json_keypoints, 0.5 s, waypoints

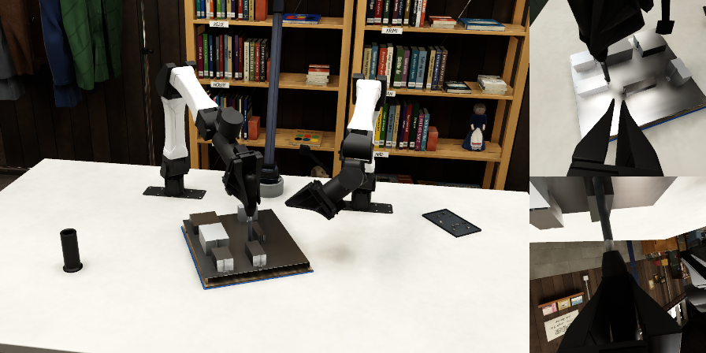R 425 12 169, 69 58 -43, -65 76 0, 33. L 375 103 152, 15 -76 -63, -97 0 -23, 10. Camera 1689 208 791, -91 -12 -40, -14 99 2
{"right": {"points": [342.3, -58.4, 220.2, 442.1, -8.6, 168.7, 408.1, 31.6, 168.6]}, "left": {"points": [357.4, 194.0, 227.9, 360.4, 102.7, 148.5, 389.8, 102.7, 155.4]}}

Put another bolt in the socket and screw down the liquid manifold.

{"right": {"points": [345.7, -55.5, 220.9, 441.7, -1.8, 168.5, 414.2, 30.7, 168.6]}, "left": {"points": [359.3, 202.3, 226.8, 364.7, 112.6, 145.8, 393.9, 112.6, 153.5]}}
